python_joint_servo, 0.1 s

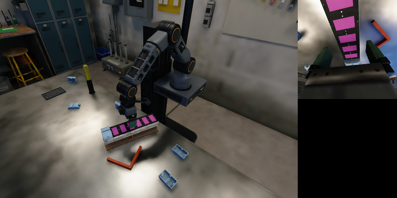R joints 91 36 94 0 50 22, 45 -496 899, 0 -1 -100, 92 -39 0, 94. Torso joints 480. Base. Camera 484 -862 1476, -50 60 -62, 76 65 2
arm.servo_j([1.596, 0.629, 1.639, 0.003, 0.868, 0.380])
arm.gripper.move(0.094)
torso.move(0.480)
base.move(0.000, 0.000, 0.000)

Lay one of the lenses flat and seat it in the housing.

arm.servo_j([1.604, 0.628, 1.645, 0.003, 0.863, 0.363])
